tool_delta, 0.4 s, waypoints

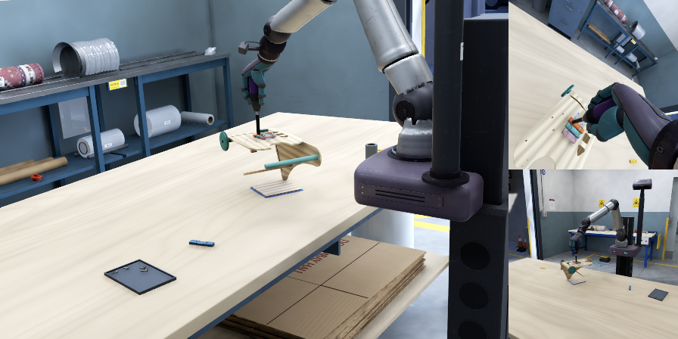R -19 343 1876, 2 100 2, -59 -1 81, 26, tips 9 25 124, 22 64 125, 4 67 125, -12 61 122, -28 62 109. Base. Camera 622, -2 28 96, 100 6 0

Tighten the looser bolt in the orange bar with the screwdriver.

R499500505500500501485t514535487i498482493m500488496r500500500l500500500 B500500500
